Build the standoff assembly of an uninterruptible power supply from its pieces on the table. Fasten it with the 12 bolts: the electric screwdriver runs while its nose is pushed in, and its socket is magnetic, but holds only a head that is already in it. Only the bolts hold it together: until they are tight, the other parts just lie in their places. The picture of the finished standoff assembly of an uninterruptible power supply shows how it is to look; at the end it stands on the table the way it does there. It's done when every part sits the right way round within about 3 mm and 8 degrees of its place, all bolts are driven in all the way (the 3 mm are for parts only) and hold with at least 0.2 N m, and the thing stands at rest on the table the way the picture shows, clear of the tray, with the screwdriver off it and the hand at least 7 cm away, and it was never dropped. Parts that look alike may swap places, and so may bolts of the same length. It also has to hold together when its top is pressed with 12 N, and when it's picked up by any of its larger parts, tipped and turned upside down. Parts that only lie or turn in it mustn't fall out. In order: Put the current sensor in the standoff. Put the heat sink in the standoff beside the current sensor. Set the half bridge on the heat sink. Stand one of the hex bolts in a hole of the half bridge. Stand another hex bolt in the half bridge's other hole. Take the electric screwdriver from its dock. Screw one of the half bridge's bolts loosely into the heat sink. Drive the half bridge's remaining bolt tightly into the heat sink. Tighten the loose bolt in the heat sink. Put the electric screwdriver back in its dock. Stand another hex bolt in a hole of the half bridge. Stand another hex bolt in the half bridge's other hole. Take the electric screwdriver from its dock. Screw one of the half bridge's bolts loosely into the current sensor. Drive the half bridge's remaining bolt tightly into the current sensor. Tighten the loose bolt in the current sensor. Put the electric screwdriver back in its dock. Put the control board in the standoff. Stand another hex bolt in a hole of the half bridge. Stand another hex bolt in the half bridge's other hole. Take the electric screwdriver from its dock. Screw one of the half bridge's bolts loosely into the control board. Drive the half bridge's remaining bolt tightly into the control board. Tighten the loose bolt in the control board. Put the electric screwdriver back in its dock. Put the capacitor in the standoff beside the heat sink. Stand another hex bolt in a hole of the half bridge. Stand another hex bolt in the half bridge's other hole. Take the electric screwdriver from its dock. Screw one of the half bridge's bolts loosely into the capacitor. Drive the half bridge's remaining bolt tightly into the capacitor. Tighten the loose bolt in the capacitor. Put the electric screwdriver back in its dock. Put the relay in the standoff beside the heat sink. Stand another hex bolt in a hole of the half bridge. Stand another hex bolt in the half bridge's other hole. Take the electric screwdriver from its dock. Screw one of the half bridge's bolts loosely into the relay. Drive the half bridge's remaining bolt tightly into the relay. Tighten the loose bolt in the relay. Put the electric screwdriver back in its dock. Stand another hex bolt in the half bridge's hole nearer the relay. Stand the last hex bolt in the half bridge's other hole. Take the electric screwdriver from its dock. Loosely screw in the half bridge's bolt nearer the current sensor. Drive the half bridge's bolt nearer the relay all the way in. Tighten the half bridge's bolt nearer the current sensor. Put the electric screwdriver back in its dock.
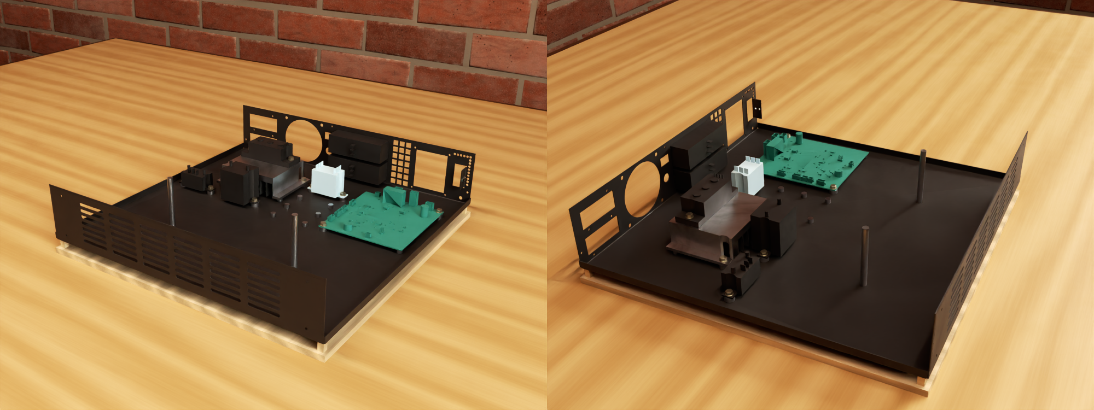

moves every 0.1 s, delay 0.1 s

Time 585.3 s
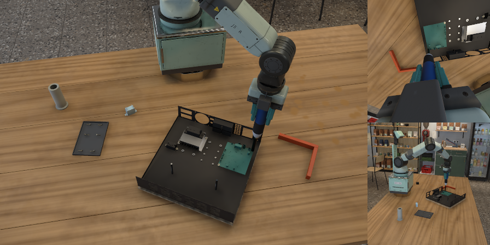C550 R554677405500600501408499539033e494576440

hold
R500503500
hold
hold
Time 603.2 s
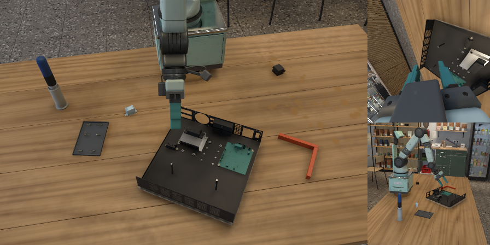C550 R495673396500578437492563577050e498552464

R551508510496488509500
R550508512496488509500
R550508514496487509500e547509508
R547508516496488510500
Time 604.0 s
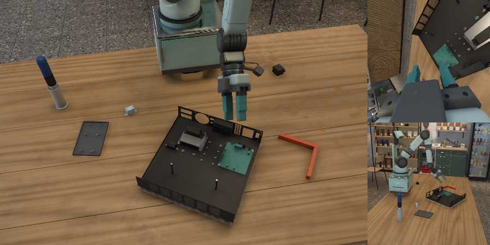C550 R538680408505570429447562558050e537560470

R542507528495489510500
R540508531496489510500
R538508532496489510500
R539508535496489511500
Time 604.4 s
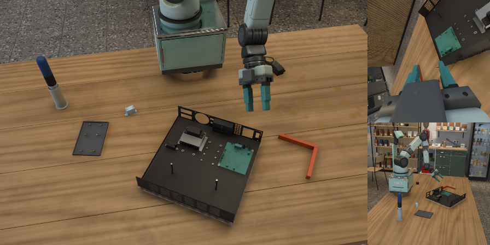C550 R557683421507566425429556543050e554565483

R537507536496489511500
R535508538496489510500e524513544
R534509540496489510500
R531508540496489511500
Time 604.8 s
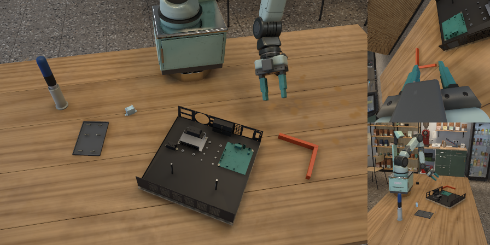C550 R572686435509562422416547528050e566571501

R529509543497489511500
R526509545498488511500
R523510547498488511500
R519509548499488510500
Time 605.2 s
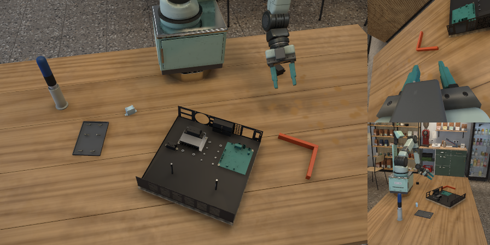C550 R586691456513560421405531508050e571576519

R514509550500488510500
R508509550500488509500
R504509552501487508500
R500509552501487508500
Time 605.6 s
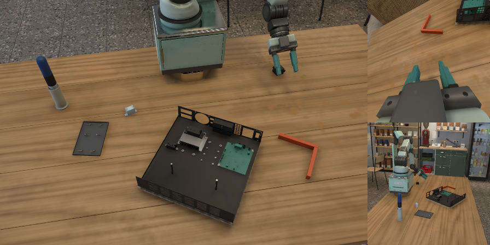C550 R592695478518561423402517490050e571578533

R498509552501488508500
R499508551501488507500e492502527
R500511547501488506500
R500518538501490506500e502513516
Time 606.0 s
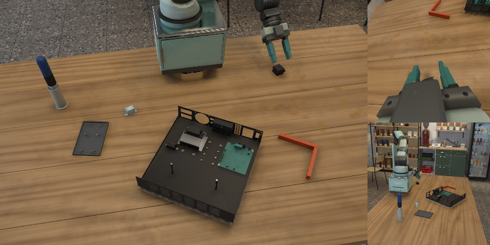C550 R592698501526565429404506471050e568579545

R501523526501493504500
R503522511500496502500
R503516500
hold
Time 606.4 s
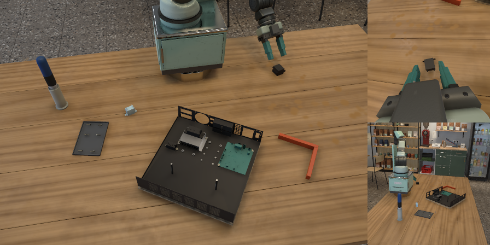C550 R593707512529567432408500460050e570586550

hold
R500500500
hold
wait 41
R500500500500500500494
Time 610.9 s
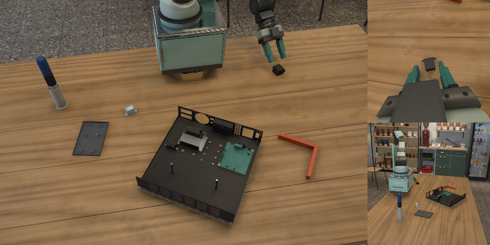C550 R593709512529567432408500460050e571588550

R500504498500499500500
R501511496500498500500
R501516495500498500500
R501516495
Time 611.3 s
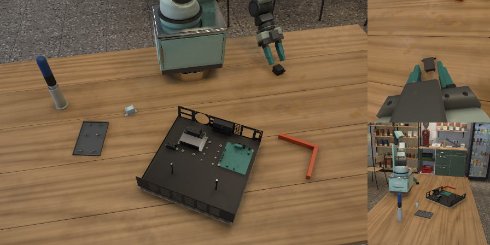C550 R593712511531567432409500459044e572590551

R501514496500499500500
R501510497500499500493
R501506498
hold
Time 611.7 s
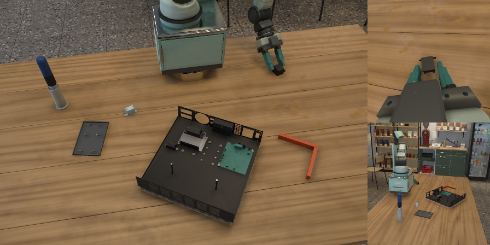C550 R594717509531567433410500457044e575596551

hold
R500500500500500500493
hold
R500500500500500500493
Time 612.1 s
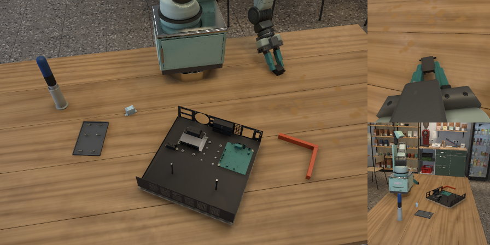C550 R594718509532567433410500457031e575597551

hold
R500500500500500500493
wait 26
R499496500
R499490500501500500500
R498480496503500501500
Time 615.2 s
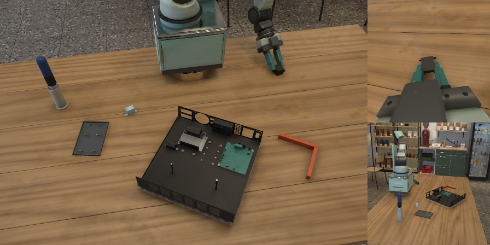C550 R593717509532567433410500457030e575596550

R496472489507501501500
R492473478515503502500
R486480468522505505500
R482485463525506506500
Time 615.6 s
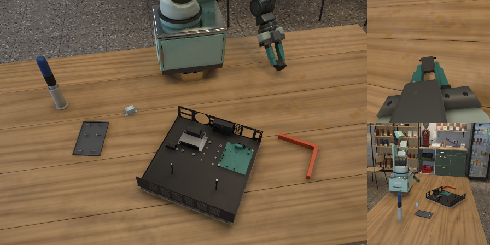C550 R592707504529575441409503459030e571581540

R480487463526507506500
R478488461525507505500
R476489461522506504500
R474491461520507504500
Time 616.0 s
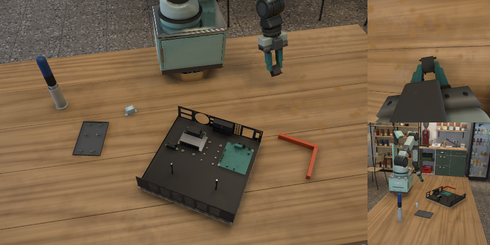C550 R583701488518594472405509471030e562564507

R472493462519507503500
R471494463517507503500
R470494464516507503500
R469494464515507502500
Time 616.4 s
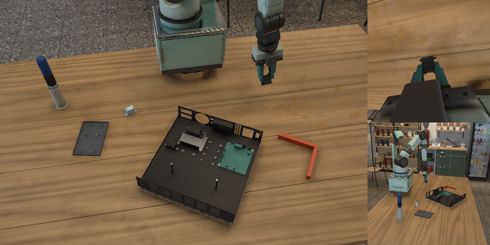C550 R571697471511599498402511483030e546560482

R469495464515507502500
R469496464514506502500
R468496464513506503500
R467497464513507503500
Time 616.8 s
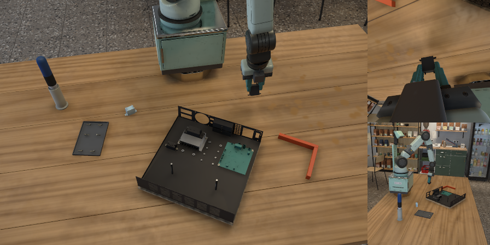C550 R557695455509598520401510496030e535561467

R467497464513507503500
R467498465513507502500e488519474
R468499467512506502500
R467499466511506502500
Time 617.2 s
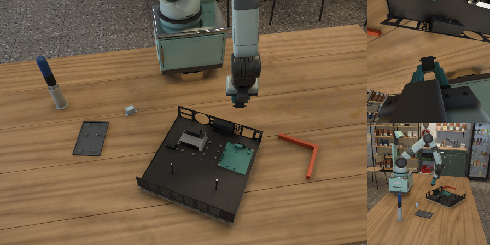C550 R543693440508592538400506508030e529567456

R466499466511507502500
R466501467511507502500
R466502468510507502500
R464505468509508501500
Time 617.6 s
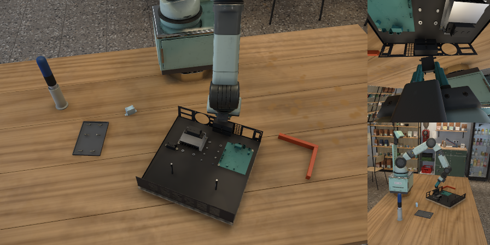C550 R528693425510585552402501518030e522578444

R464507469507509499500
R463510472506509498500
R462512475505509497500
R468517480504508497500
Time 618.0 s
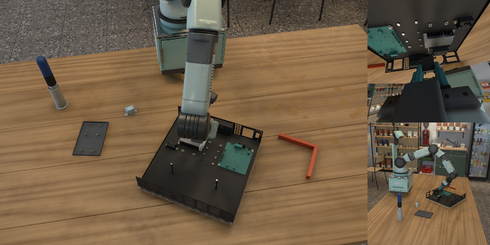C550 R514695413517579560404498529030e509593433

R475522484503507498500
R487522491
R495519497500501499500
R499511499
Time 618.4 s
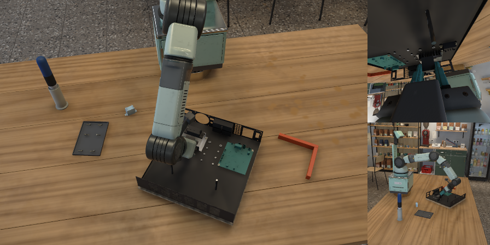C550 R501704404526574562408499540030e499607428

hold
hold
hold
hold
hold
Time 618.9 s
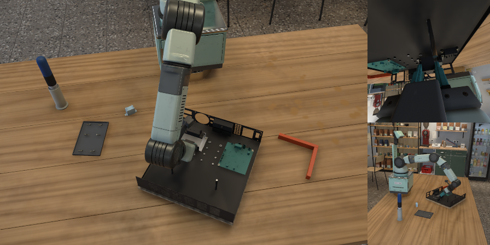C550 R501707404527574562408500540030e498609427

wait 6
R500502500
R499504500
R499505500499500500500
R500504500
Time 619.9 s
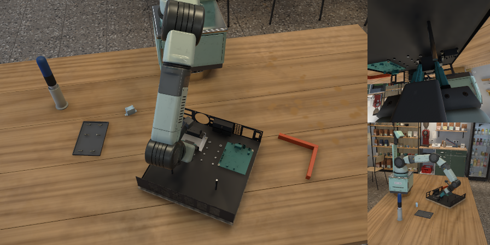C550 R500708404527574562408500540030e498610427

R500504500
R500504500
R500504500
R500504500
